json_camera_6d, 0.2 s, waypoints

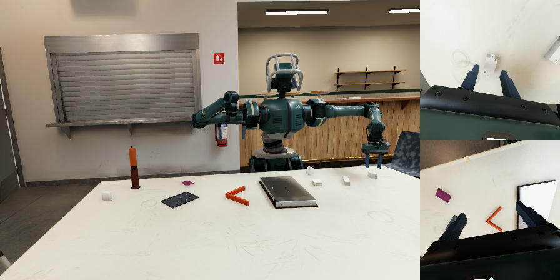R 116 -12 1278, 4 98 18, 100 -5 7, 110. L 881 140 1312, 4 98 18, -97 0 23, 47. Base. Camera 467, -4 -98 -18
{"right": {"position": [0.116, -0.012, 1.278], "rotation": [-0.074, -0.174, 0.982, 0.996, -0.051, 0.066], "gripper": 0.110}, "left": {"position": [0.881, 0.140, 1.312], "rotation": [-0.222, 0.184, -0.958, -0.974, -0.004, 0.225], "gripper": 0.047}, "base": [0.000, 0.000, 0.000]}

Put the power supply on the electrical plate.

{"right": {"position": [0.116, -0.012, 1.278], "rotation": [-0.074, -0.174, 0.982, 0.996, -0.051, 0.066], "gripper": 0.110}, "left": {"position": [0.883, 0.164, 1.315], "rotation": [-0.220, 0.184, -0.958, -0.975, -0.003, 0.223], "gripper": 0.047}, "base": [0.000, 0.000, 0.000]}
